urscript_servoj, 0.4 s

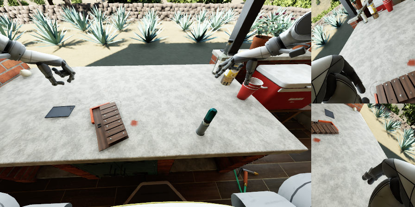R joints 122 101 -113 118 123 -51 -20, 539 -377 281, 0 0 -100, 64 77 0, 104, tips 9 -10 133, 26 112 135, 7 112 136, -11 43 71. L joints 112 101 -102 117 123 -52 -20, 545 383 279, 0 0 -100, -64 77 0, 2, tips 17 -37 122, 19 -64 124, 6 -47 80, -11 -44 71. Torso joints 611. Base. Camera 135 -3 550, 69 -3 -72, -4 -100 0
servoj([2.1356, 1.7601, -1.9724, 2.0640, 2.1486, -0.8924, -0.3452]) # right
rq_move(0) # right
set_thumb([0.009, -0.010, 0.133]) # right
set_index([0.026, 0.112, 0.135]) # right
set_middle([0.007, 0.112, 0.136]) # right
set_ring([-0.011, 0.043, 0.071]) # right
servoj([1.9507, 1.7646, -1.7788, 2.0477, 2.1393, -0.9155, -0.3475]) # left
rq_move(251) # left
set_thumb([0.017, -0.037, 0.122]) # left
set_index([0.019, -0.064, 0.124]) # left
set_middle([0.006, -0.047, 0.080]) # left
set_ring([-0.011, -0.044, 0.071]) # left
set_torso([0.611])
set_base([0.000, 0.000, 0.0000])

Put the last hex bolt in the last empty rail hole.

servoj([2.1332, 1.7628, -1.9732, 2.0602, 2.1520, -0.8932, -0.3524]) # right
rq_move(1) # right
set_thumb([0.009, -0.010, 0.134]) # right
set_ring([-0.011, 0.043, 0.070]) # right
servoj([1.9534, 1.7622, -1.7778, 2.0517, 2.1354, -0.9152, -0.3395]) # left
set_index([0.018, -0.063, 0.123]) # left
set_middle([0.007, -0.047, 0.080]) # left
set_ring([-0.011, -0.043, 0.071]) # left
set_base([0.000, 0.104, -0.0005])
